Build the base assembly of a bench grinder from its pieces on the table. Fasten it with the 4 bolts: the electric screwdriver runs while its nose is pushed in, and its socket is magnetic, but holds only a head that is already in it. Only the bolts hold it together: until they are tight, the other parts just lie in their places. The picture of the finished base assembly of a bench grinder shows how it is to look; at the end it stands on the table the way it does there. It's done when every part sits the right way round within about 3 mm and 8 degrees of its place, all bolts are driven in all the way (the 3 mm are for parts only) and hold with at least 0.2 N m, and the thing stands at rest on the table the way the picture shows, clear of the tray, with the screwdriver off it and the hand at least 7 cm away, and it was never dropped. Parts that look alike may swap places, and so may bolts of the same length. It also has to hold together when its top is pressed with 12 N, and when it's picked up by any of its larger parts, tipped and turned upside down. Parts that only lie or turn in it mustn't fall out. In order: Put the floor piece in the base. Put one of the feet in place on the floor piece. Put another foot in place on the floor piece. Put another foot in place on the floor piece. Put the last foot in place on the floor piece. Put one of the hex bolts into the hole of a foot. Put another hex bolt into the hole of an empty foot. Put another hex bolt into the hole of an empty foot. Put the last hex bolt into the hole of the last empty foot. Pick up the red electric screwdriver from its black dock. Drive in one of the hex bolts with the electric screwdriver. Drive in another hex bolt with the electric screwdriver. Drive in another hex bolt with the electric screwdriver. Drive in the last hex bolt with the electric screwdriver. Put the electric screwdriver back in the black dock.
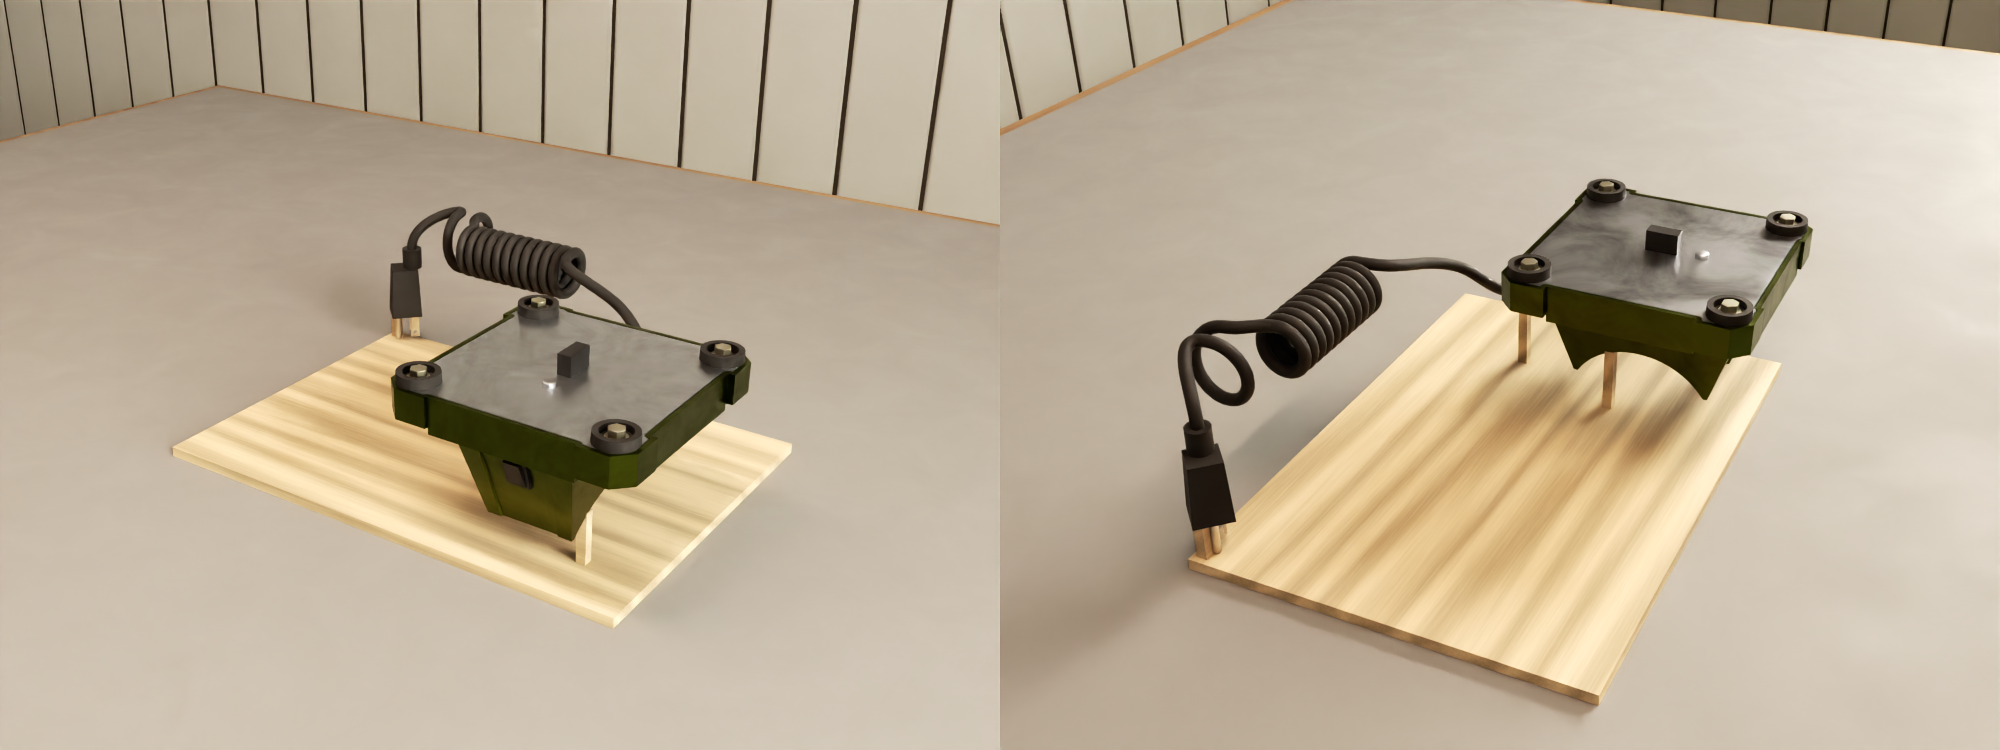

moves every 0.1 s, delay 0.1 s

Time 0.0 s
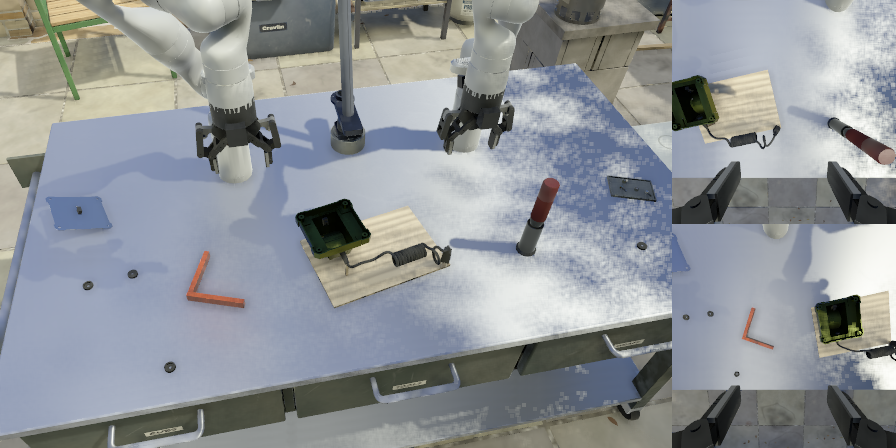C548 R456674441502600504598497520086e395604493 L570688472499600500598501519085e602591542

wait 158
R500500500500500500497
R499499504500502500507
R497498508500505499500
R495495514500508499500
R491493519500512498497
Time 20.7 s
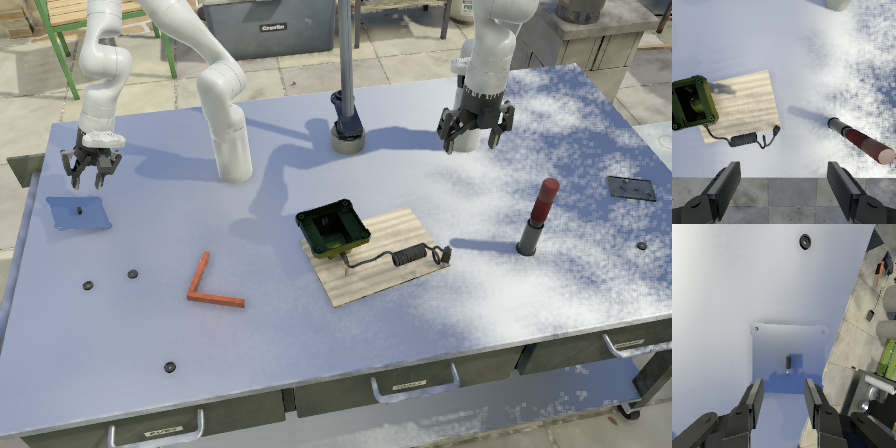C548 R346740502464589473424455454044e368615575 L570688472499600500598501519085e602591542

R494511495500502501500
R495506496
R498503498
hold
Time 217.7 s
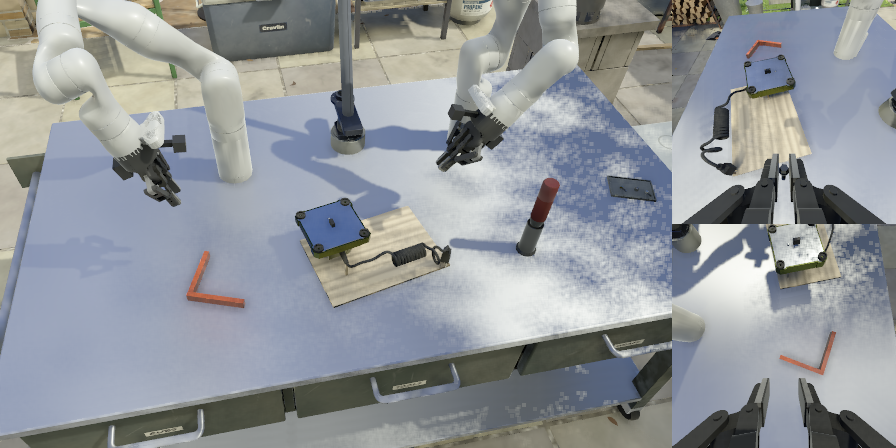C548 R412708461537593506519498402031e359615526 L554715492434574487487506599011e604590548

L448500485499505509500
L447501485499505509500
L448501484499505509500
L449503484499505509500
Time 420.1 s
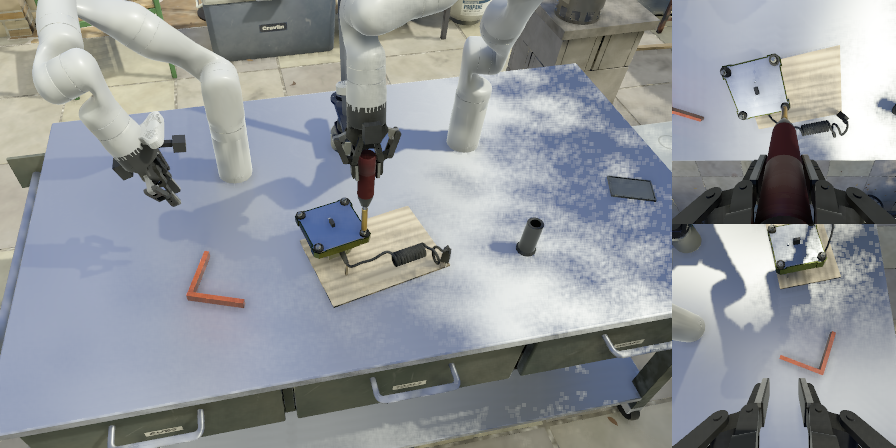C548 R412708461538592506519498402031e359615526 L518695461503598480598500519038e585609507

L499504502499500499500
L497503502499500498500
L496505502499500497500
L494506502499500496500
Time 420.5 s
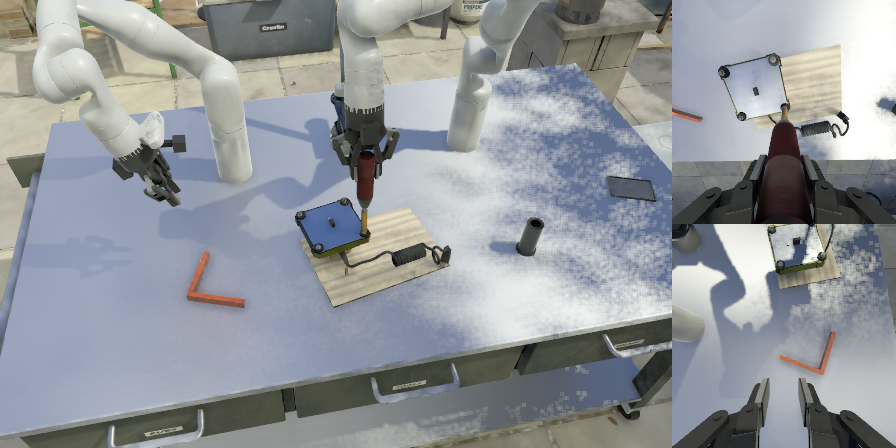C548 R412708461538592506519498402031e359615526 L516696462506598479598498519038e583609507

L494506502499500495500
L495506501499500496500
L498506500
hold
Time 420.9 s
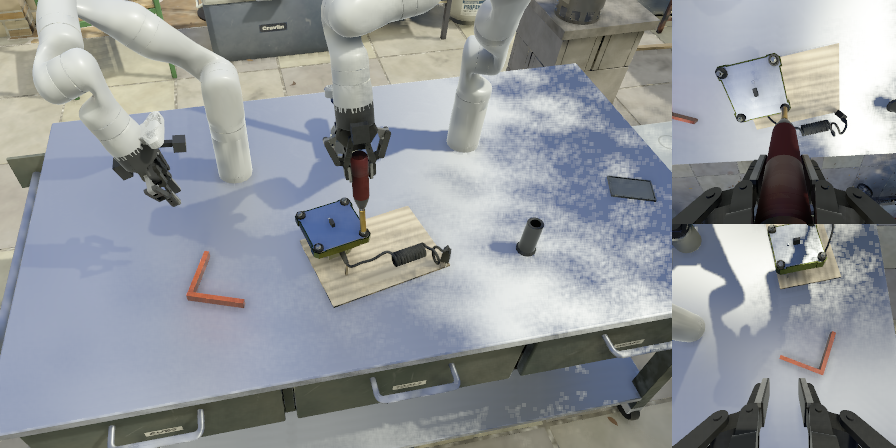C548 R412708461538593506519498402031e359615526 L514696462511597477598494519038e577610507

L502505500
L504505500501500501500
L507504498501500503500e515501496
L510504497502500505500
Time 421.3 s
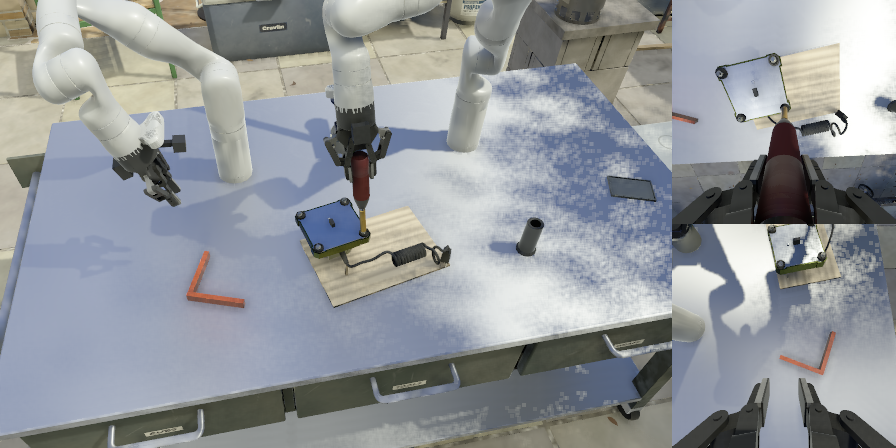C548 R412708461538592506519498402031e359615526 L515696462508597478598496518038e580610507

L510505497502500505500
L507505498
L503505499501500500500
hold
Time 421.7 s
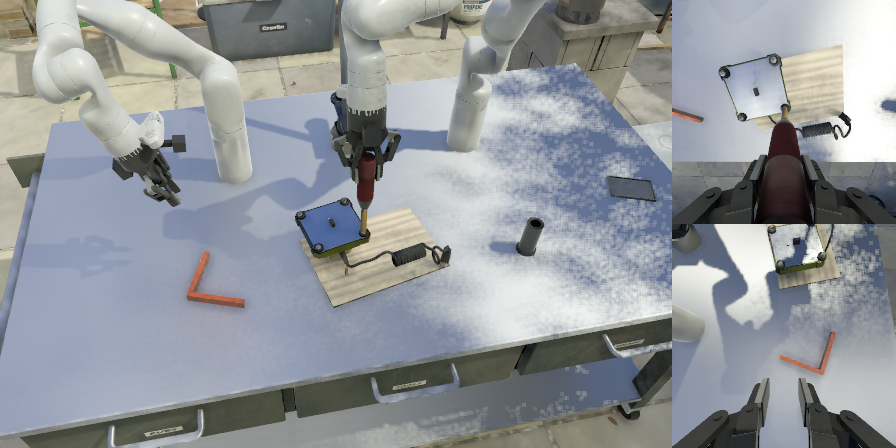C548 R412708461538592506519498402031e359615526 L517697462503598479598501518038e586610506

hold
hold
hold
hold
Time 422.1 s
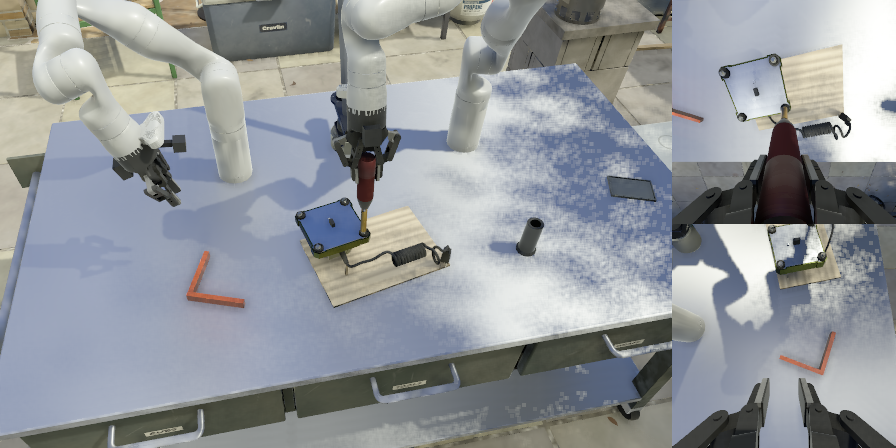C548 R412708461538592506519498402031e359615526 L517697462503598480598501518038e586610506

hold
hold
hold
hold
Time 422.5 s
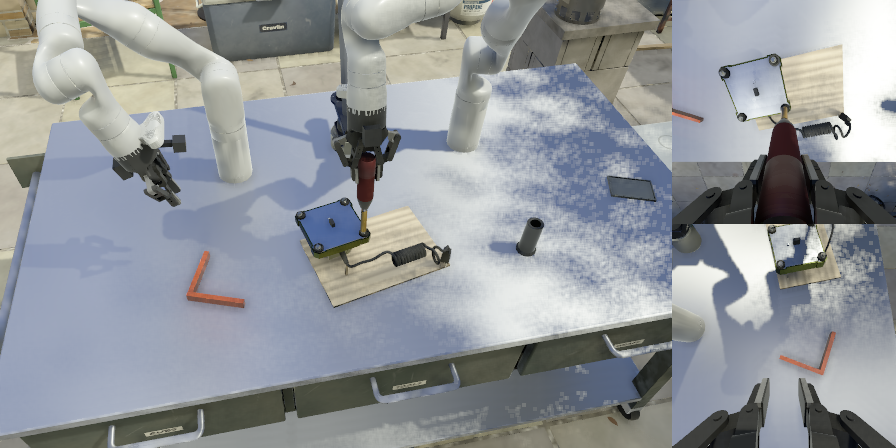C548 R412708461538592506519498402031e359615526 L517697462503598480598501518038e586610506

hold
L502506500
hold
L502506500
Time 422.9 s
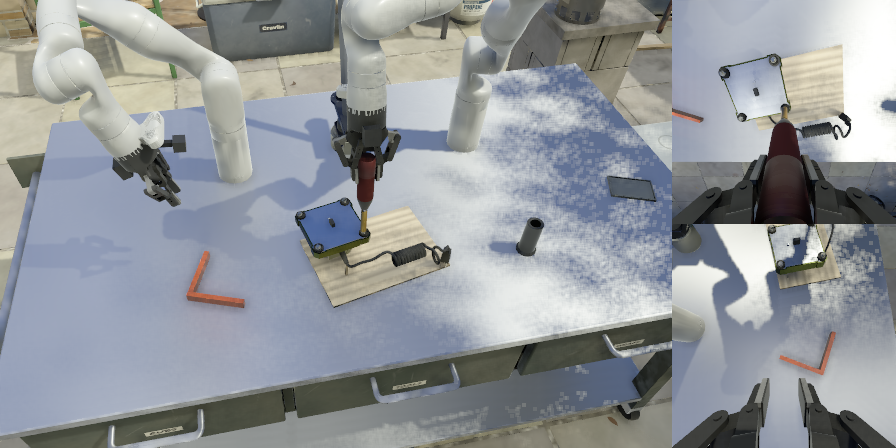C548 R412708461538592506519498402031e359615526 L517697462503598479598501518038e586610506

hold
L502507500
hold
hold
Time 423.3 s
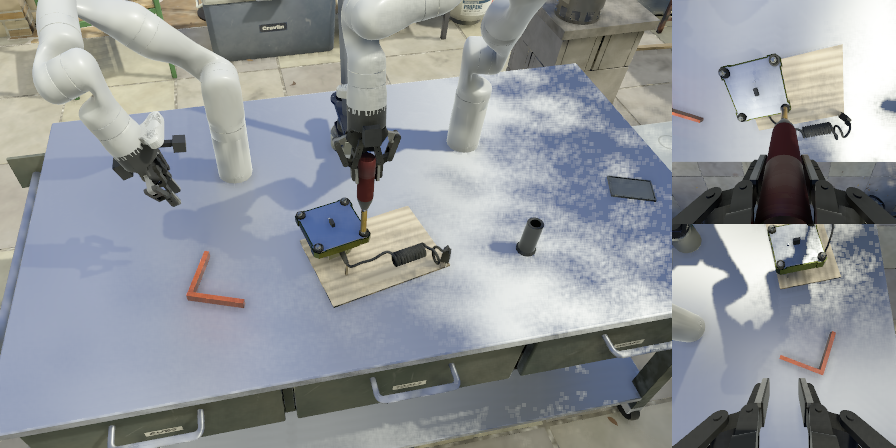C548 R412708461538592506519498402031e359615526 L517697462503598479598501518038e586610506

hold
hold
hold
hold
hold
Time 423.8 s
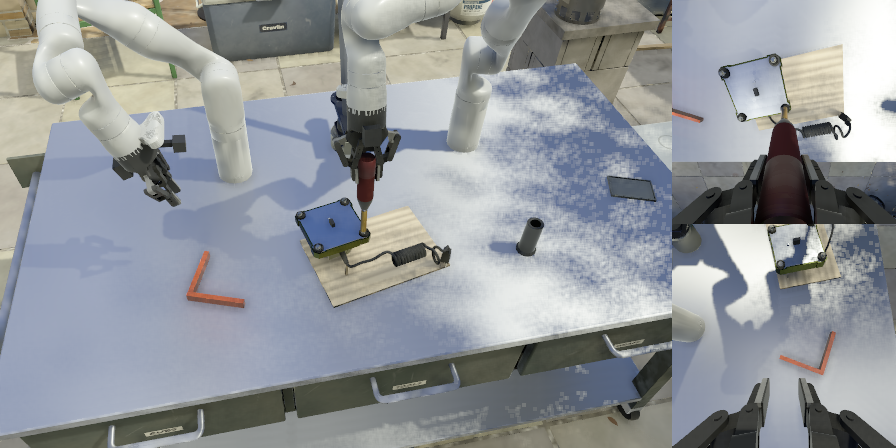C548 R412708461538592506519498402031e359615526 L517697462503598479598501518038e586610506

hold
hold
hold
hold
hold
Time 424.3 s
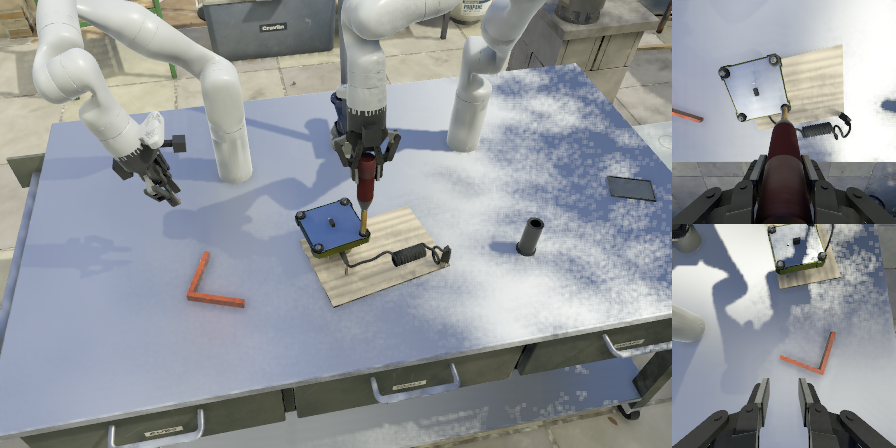C548 R412708461538592506519498402031e359615526 L517697462503598479598501518038e586610506

hold
hold
hold
hold
hold
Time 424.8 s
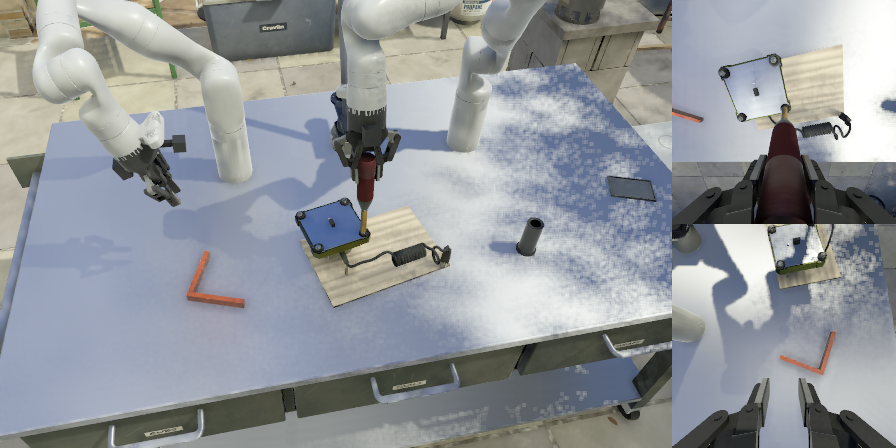C548 R412708461538592506519498402031e359615526 L517697462503598479598501518038e586610506

hold
Le488485521
hold
hold
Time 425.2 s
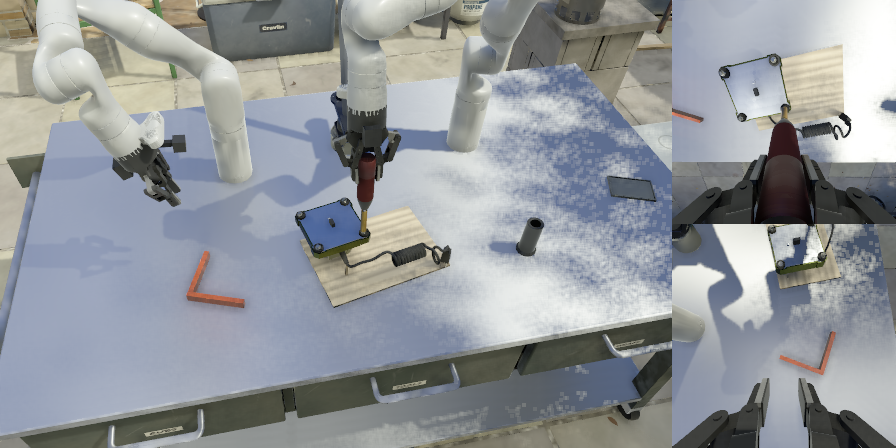C548 R412708461538592506519498402031e359615526 L517697461503598480598501518038e583606512

hold
hold
hold
hold
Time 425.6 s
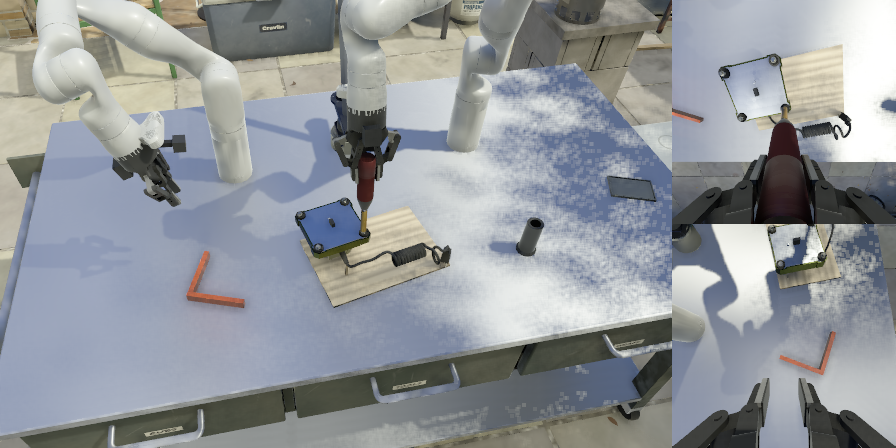C548 R412708461538592506519498402031e359615526 L517697462503598479598501518038e583605512

hold
hold
hold
hold
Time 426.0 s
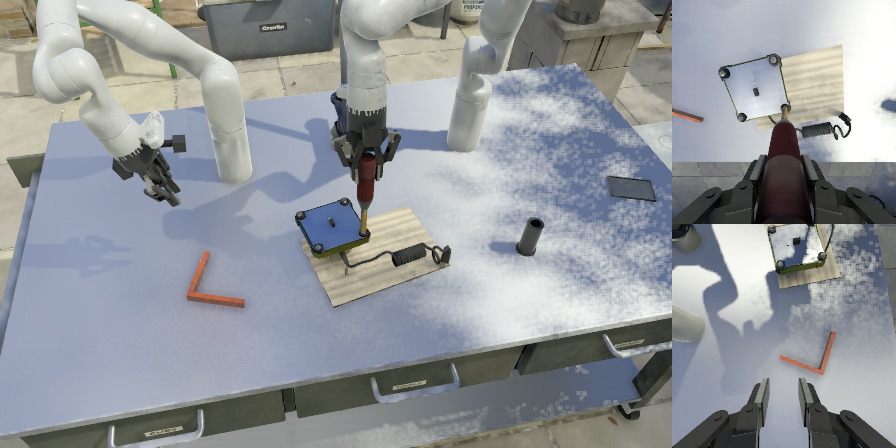C548 R412708461538592506519498402031e359615526 L517697462503598479598501518038e583605512

hold
hold
hold
hold
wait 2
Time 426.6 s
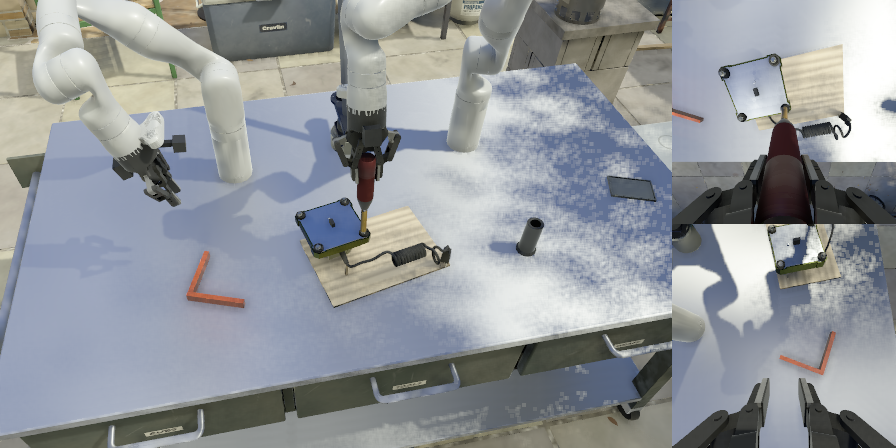C548 R412708461538592506519498402031e359615526 L517697462503598479598501518038e583605512

hold
hold
hold
hold
hold
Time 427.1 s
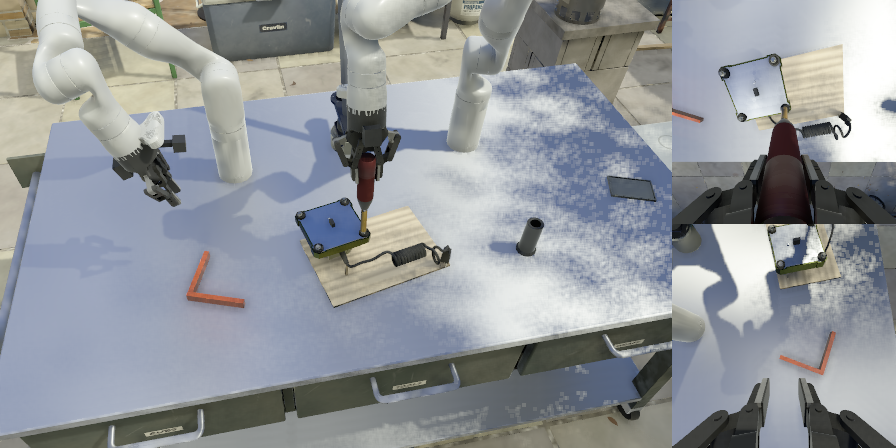C548 R412708461538592506519498402031e359615526 L517697462503598479598501518038e583605512

hold
hold
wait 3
L496506502499500496500
L490505505498500493500
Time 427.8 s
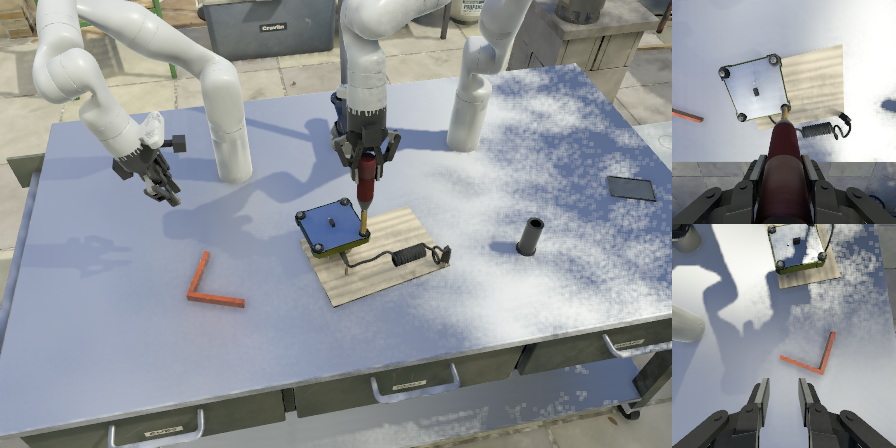C548 R412708461538592506519498402031e359615526 L517697462503598479598501518038e582606512

L486506507496500491500
L487507506497500492500
L492507503498500495500
L497506501
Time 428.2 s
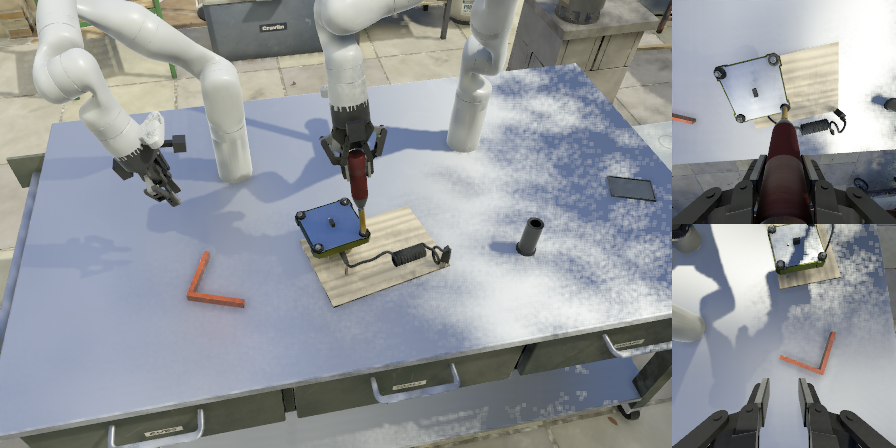C548 R412708461538593506519498402031e359615526 L512697464515595474598489519038e570608512

L500504500
L501502501501500501500
L506502498502500504500
L511502495504500507500
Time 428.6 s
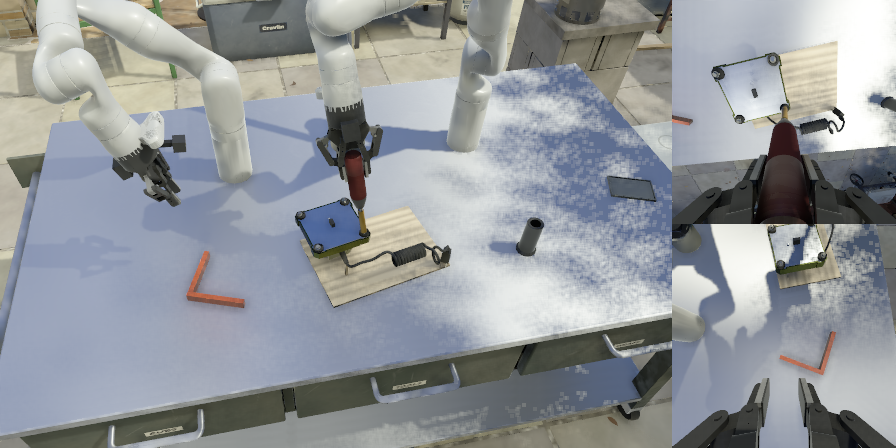C548 R412708461538592506519498402031e359615526 L512697464516595473598489519038e571607513

L515501492505500509500
L514502493504500508500
L509502496503500505500
L504502498501500502500
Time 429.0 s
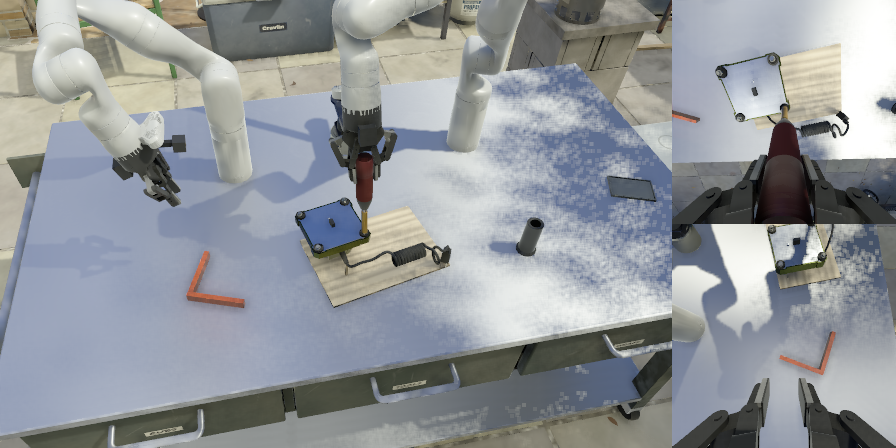C548 R412708461538592505519498402031e359615526 L517697461504598479598500519038e583606512

hold
hold
hold
L501503500
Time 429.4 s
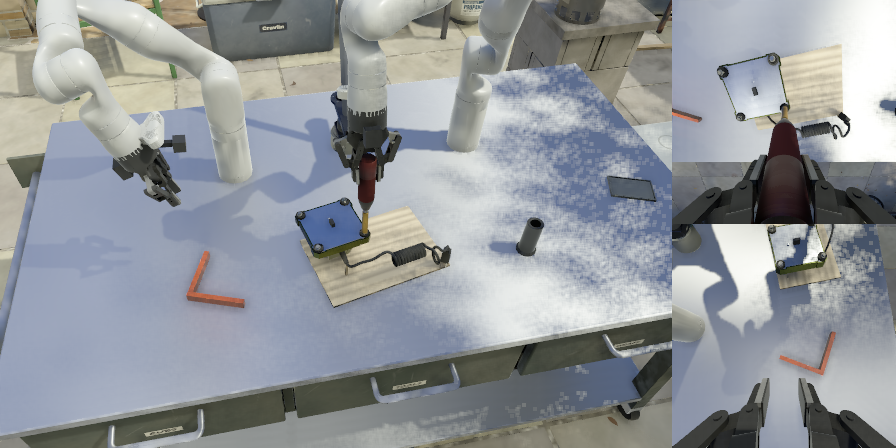C548 R412708461538592506519498402031e359615526 L518697461503598480598501519038e583606512

hold
hold
hold
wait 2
L501504500
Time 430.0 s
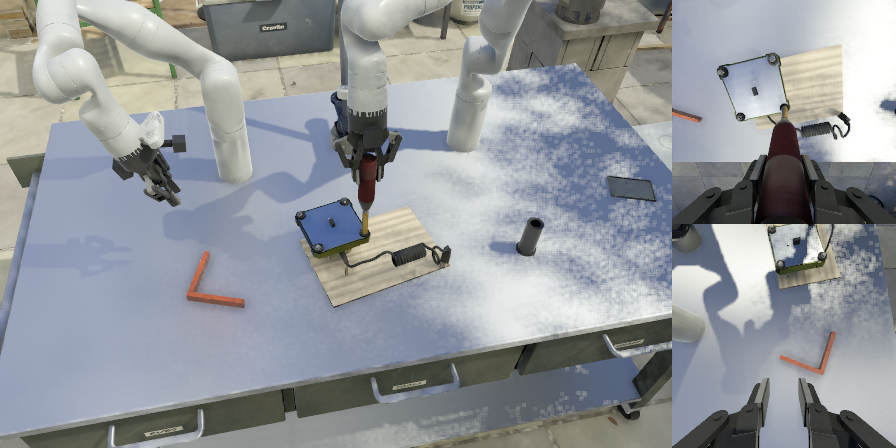C548 R412708461538592506519498402031e359615526 L518697461503598480598501519038e583606512

L501505500
L501506500
hold
hold
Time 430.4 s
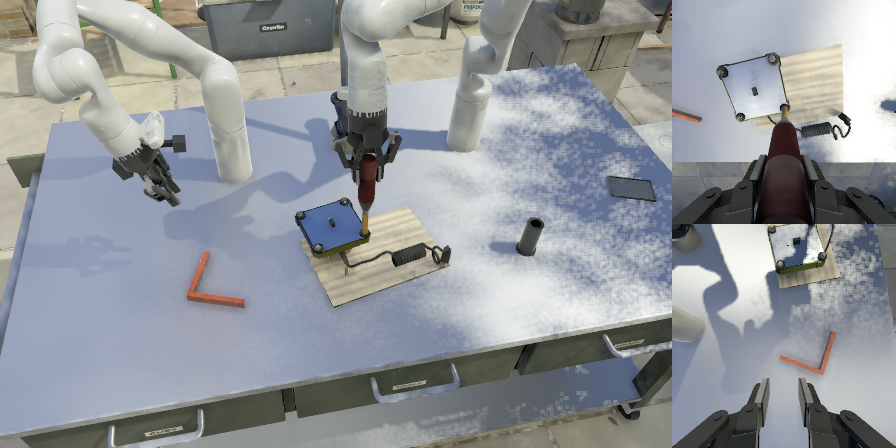C548 R412708461538592506519498402031e359615526 L518697461503598480598501519038e583606512

L501506500
hold
L500506500
hold
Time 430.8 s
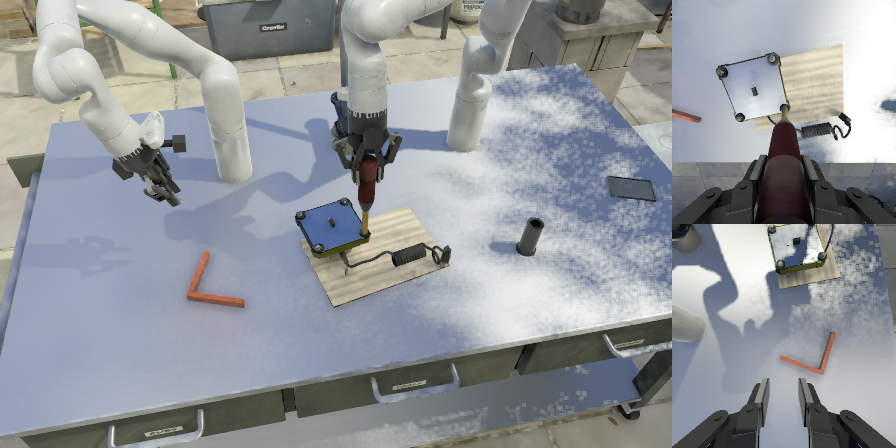C548 R412708461538592506519498402031e359615526 L518698461503598480598501519038e583606512

L501506500
L501506500
hold
L501506500
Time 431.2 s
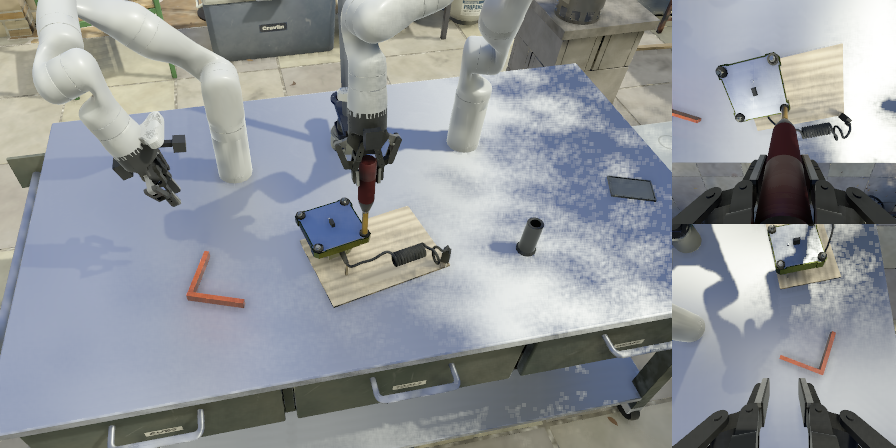C548 R412708461538592506519498402031e359615526 L518698461503598480598501519038e583606512

hold
L501506500
hold
hold
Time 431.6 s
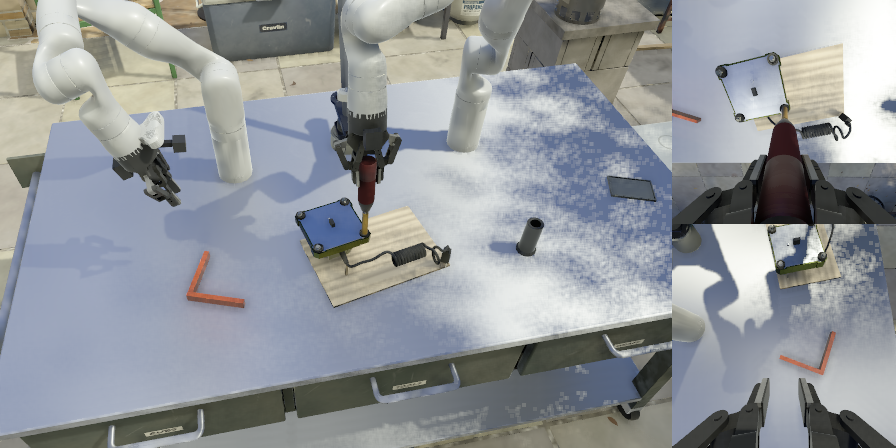C548 R412708461538592506519498402031e359615526 L518698461503598479598501519038e583606512

L501506500
hold
L501506500
hold
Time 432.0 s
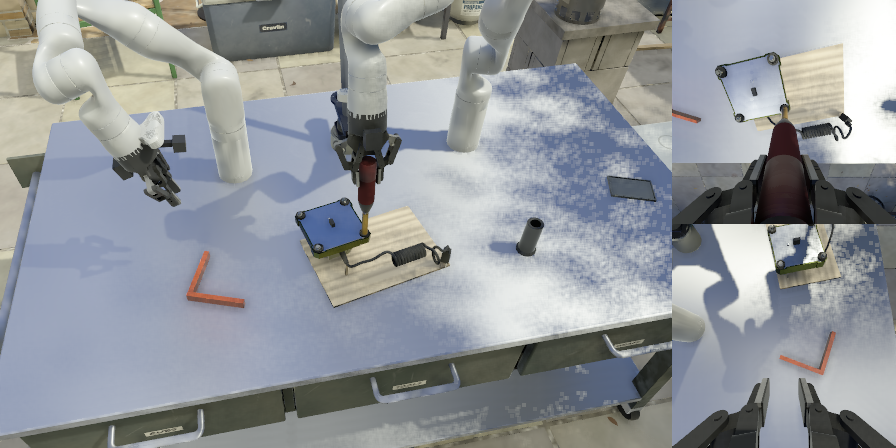C548 R412708461538592506519498402031e359615526 L518699461503598480598501519038e583606512

hold
hold
hold
L500505500e490494511
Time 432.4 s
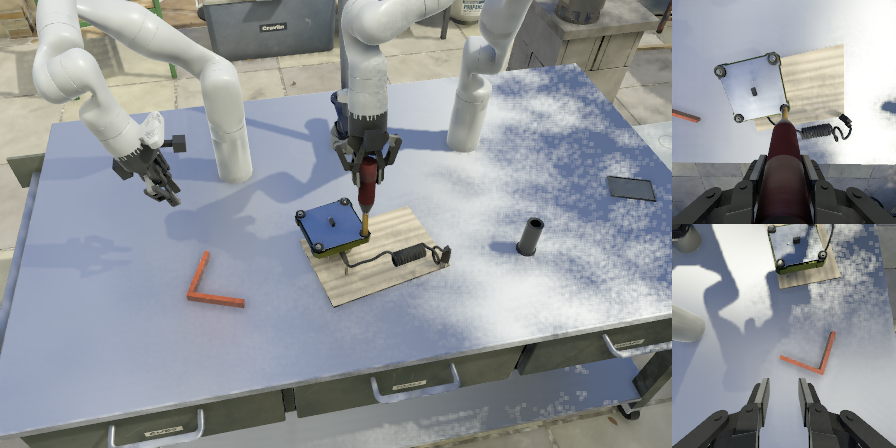C548 R412708461538592506519498402031e359615526 L518699461503598480598501520038e583606512

hold
hold
hold
hold
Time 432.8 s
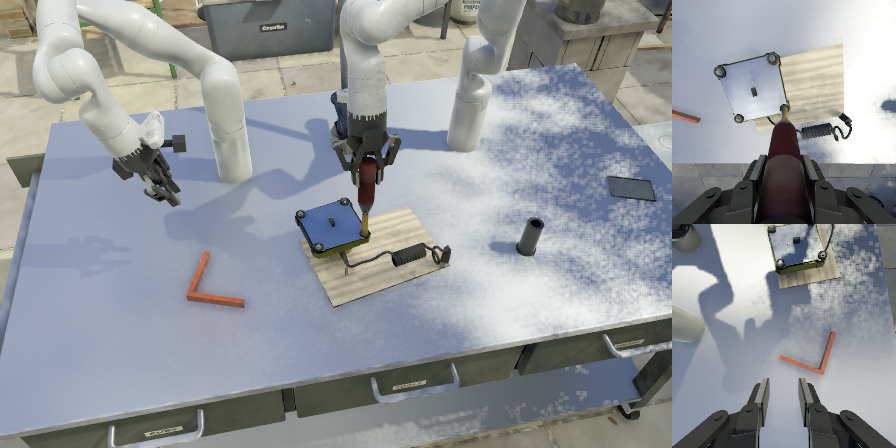C548 R412708461538592506519498402031e359615526 L518699461503598480598501519038e581604515

L501506500
hold
hold
L501507500
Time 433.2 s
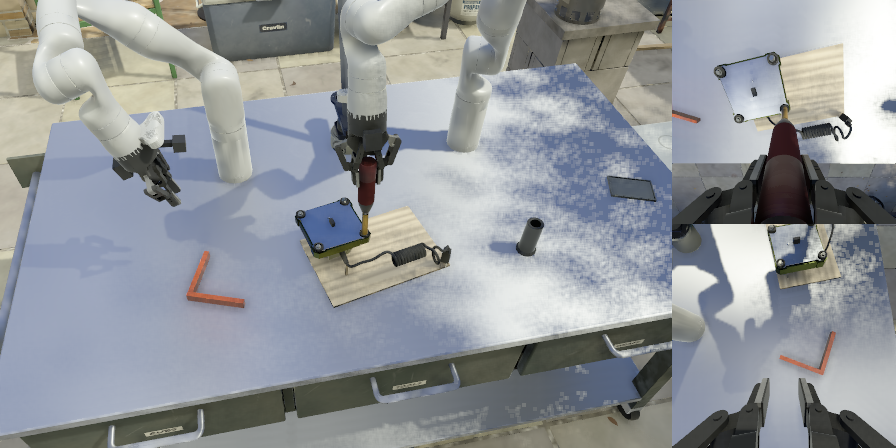C548 R412708461538592506519498402031e359615526 L518699461503598480598501519038e581604515

hold
hold
hold
hold
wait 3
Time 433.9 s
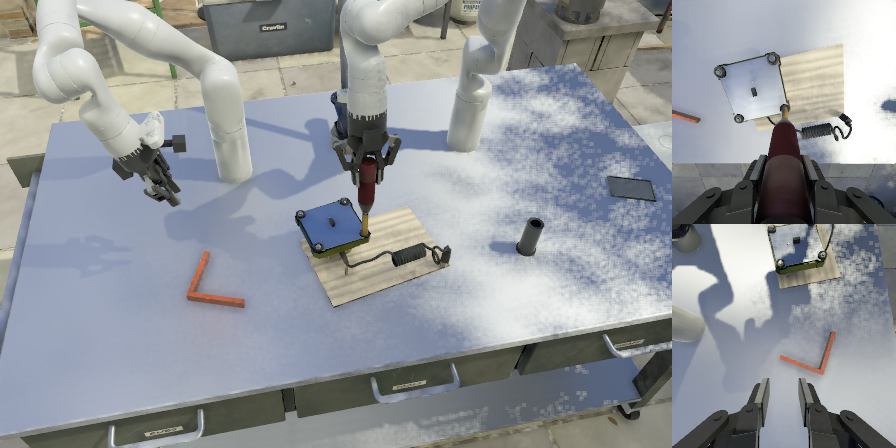C548 R412708461538592506519498402031e359615526 L518699461503598480598501519038e581604515

hold
Le497499501
hold
hold
hold
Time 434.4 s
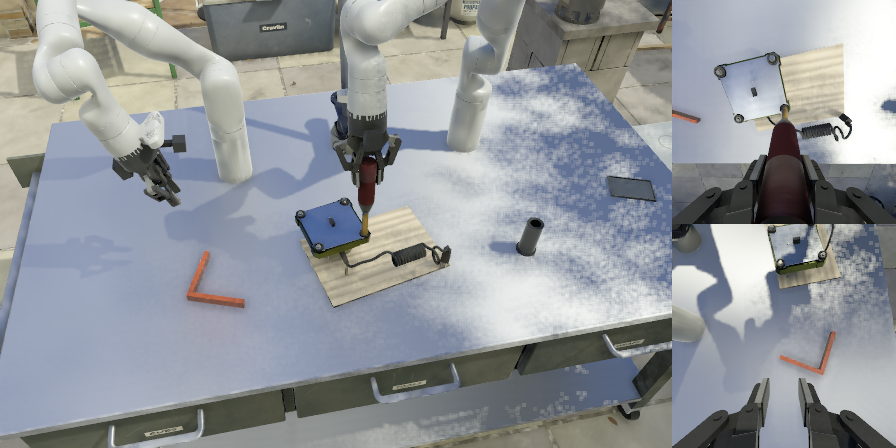C548 R412708461538592506519498402031e359615526 L518699461503598480598501519038e580603516

hold
hold
hold
hold
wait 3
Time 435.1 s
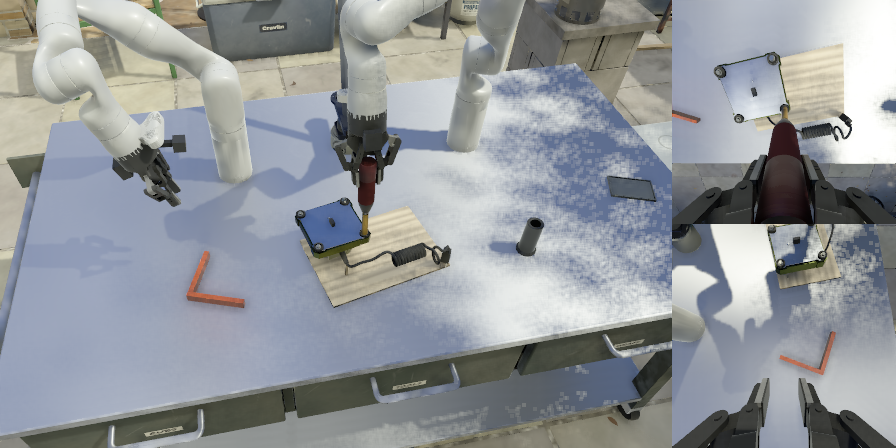C548 R412708461538592506519498402031e359615526 L518699461503598480598501519038e580603516

hold
hold
hold
hold
hold
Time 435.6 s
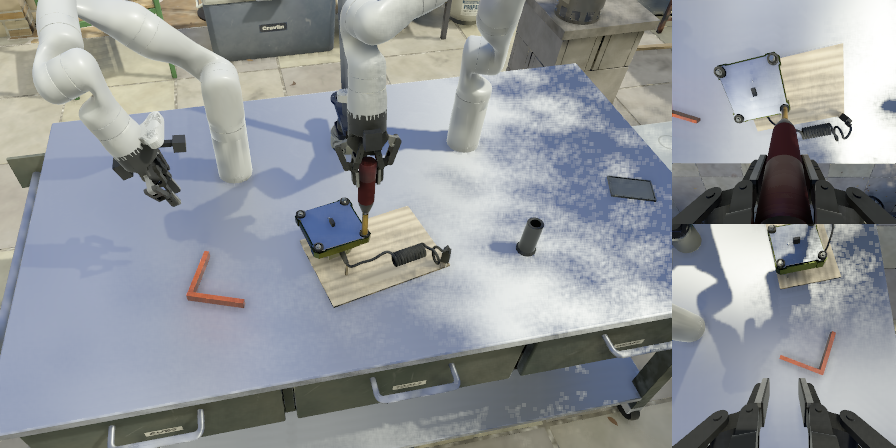C548 R412708461538592506519498402031e359615526 L518699461503598480598501519038e580603516

hold
hold
hold
hold
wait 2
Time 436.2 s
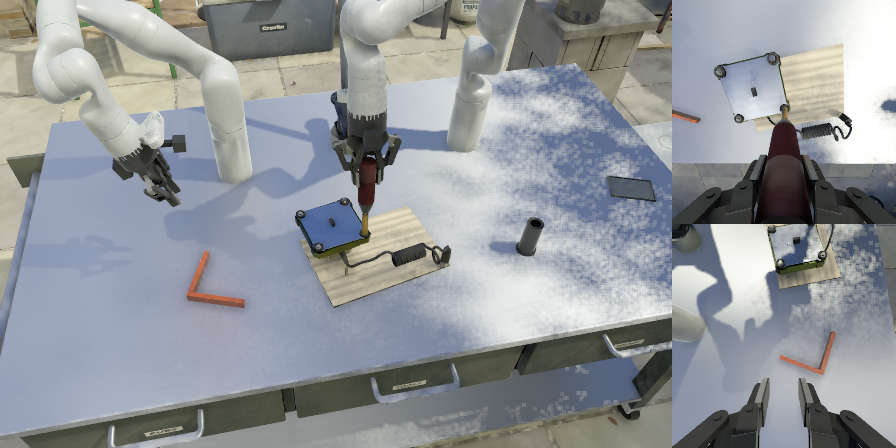C548 R412708461538592506519498402031e359615526 L518699461503598480598501519038e580603516

hold
hold
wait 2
L501506500
L500504500
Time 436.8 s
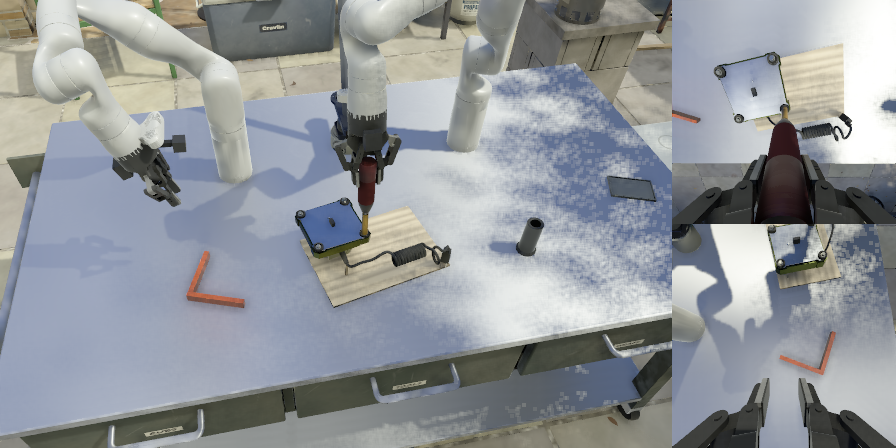C548 R412708461538592506519498402031e359615526 L518699461503598480598501519038e580603516

L500501499
L499496499
L499492498
L495486497
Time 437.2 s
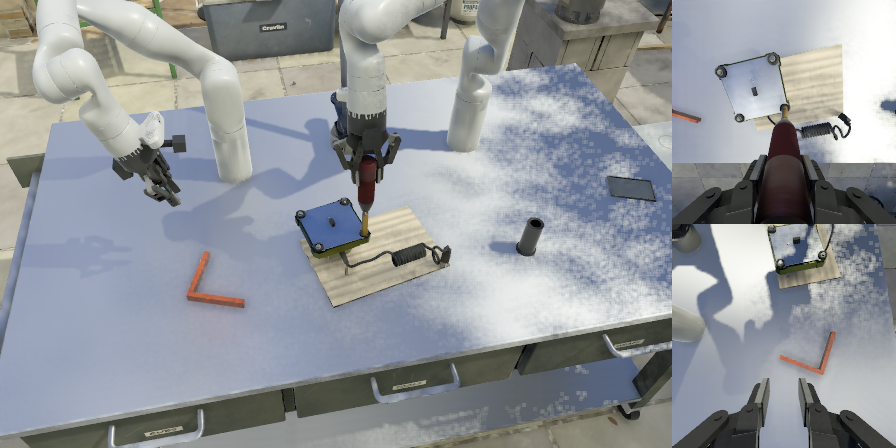C548 R412708461538592506519498402031e359615526 L518698461504598480598500519038e580604516

L490479495
L480483493
L472491491
L467497489
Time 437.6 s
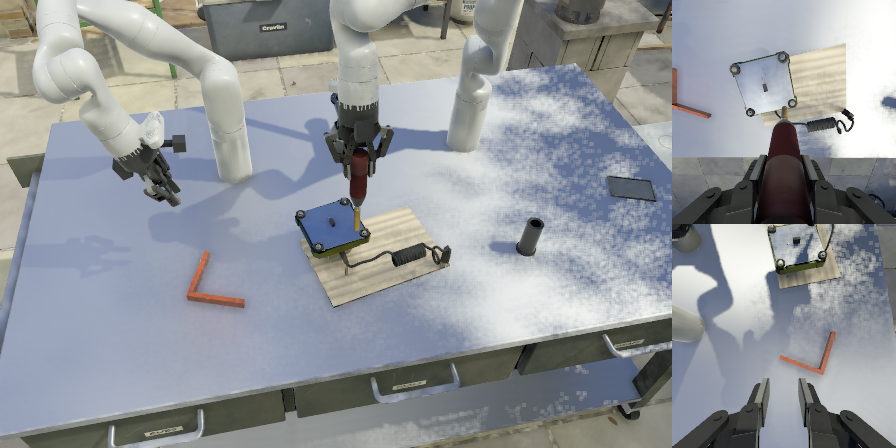C548 R412708461538593506519498402031e359615526 L510692458503598480598500519038e573607513

L466499489
L472501491
L480501493
L490499495
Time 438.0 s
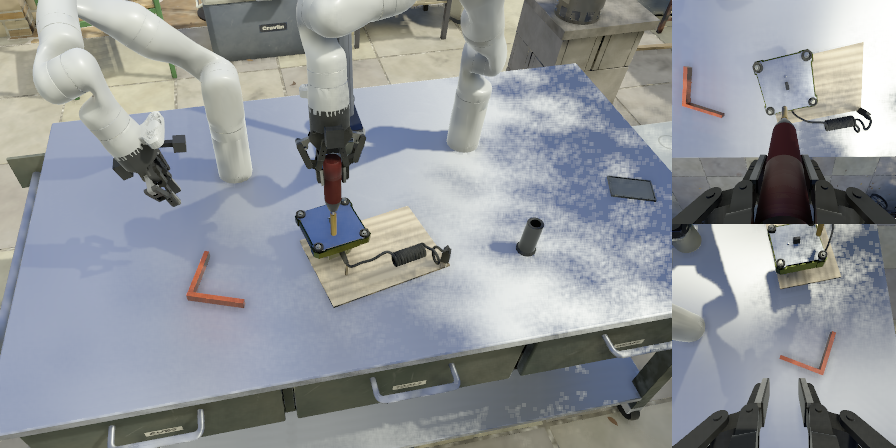C548 R412708461537593506519498402031e359615526 L498692454504598480598500519038e562613508

hold
L500499500
hold
hold
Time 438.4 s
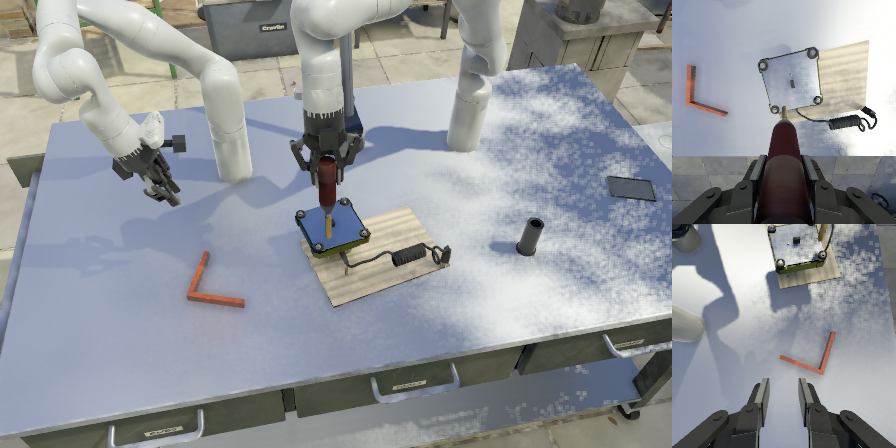C548 R412708461538593506519498402031e359615526 L497692454503598480598500519038e561614508

hold
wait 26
L498499499
L495501496
L491503493501500500500
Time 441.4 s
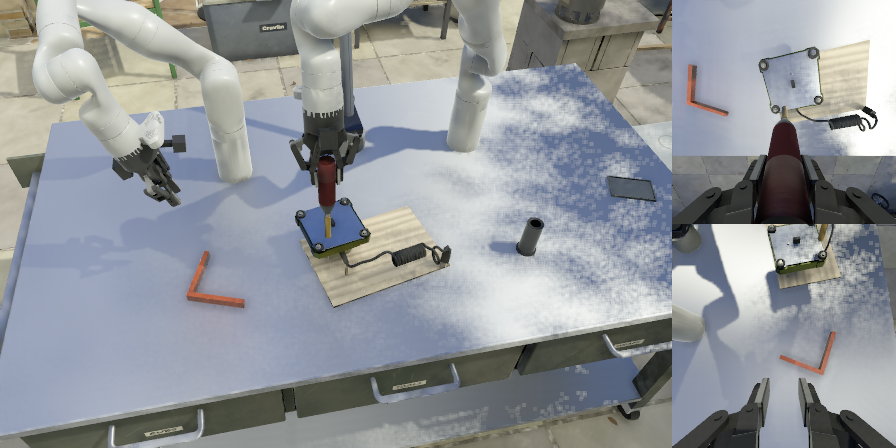C548 R412708461538592506519498402031e359615526 L496692453503598480598501519038e560615508

L489505490
L489505490501500501500
L493505494
L497505497
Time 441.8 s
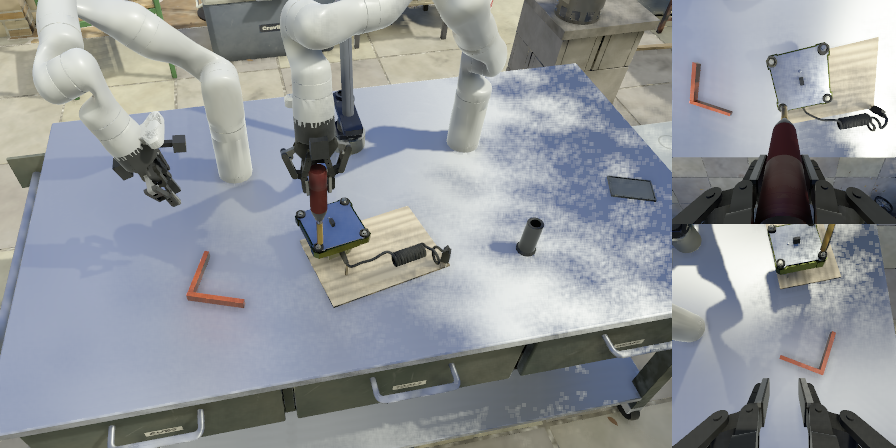C548 R412708461538593506519498402031e359615526 L493695450503598482598501519038e556620505

L499504500
L501504500
L501504501
L500507501
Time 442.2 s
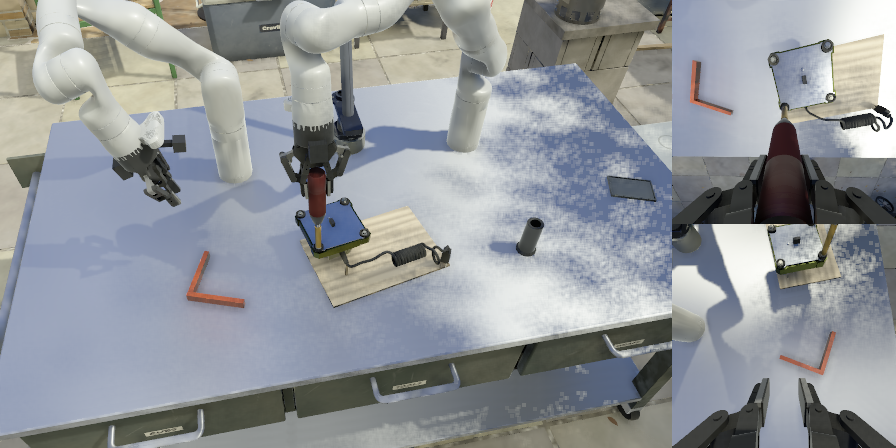C548 R412708461538593506519498402031e359615526 L492696449502598481598501519038e556619505

L500508502
L501507502
L501507501
L501506501
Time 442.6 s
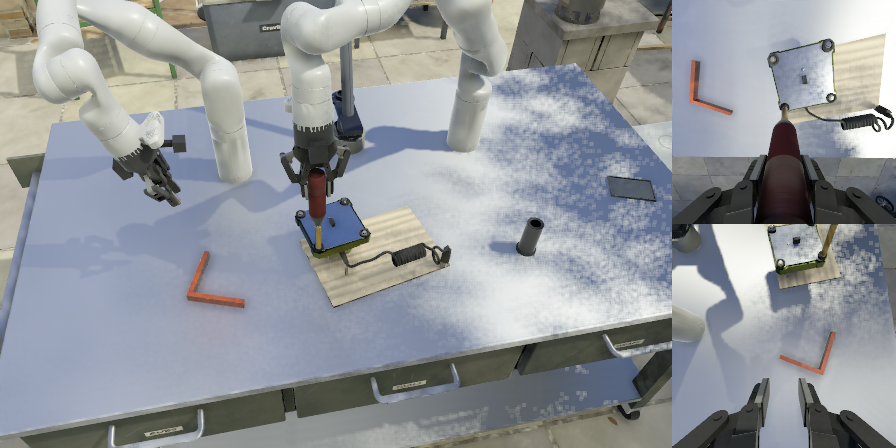C548 R412708461538592506519498402031e359615526 L492696450502598480598502519038e557619505

hold
hold
hold
hold
hold
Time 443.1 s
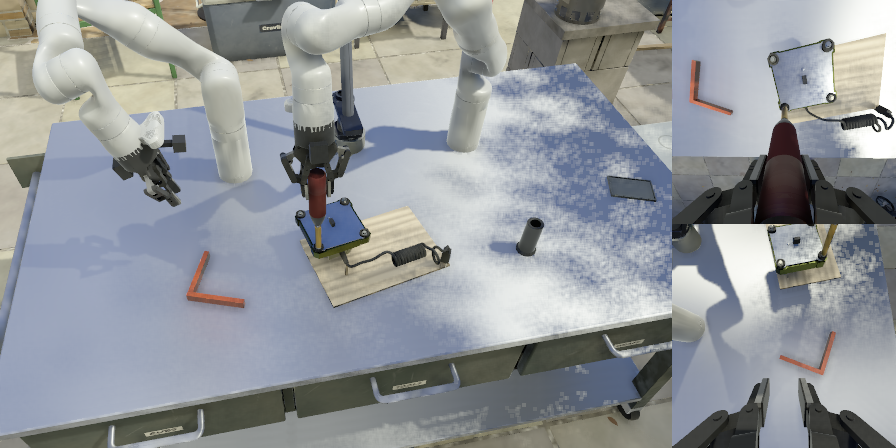C548 R412708461538592506519498402031e359615526 L492696449502598480598502519038e557619505

hold
hold
hold
hold
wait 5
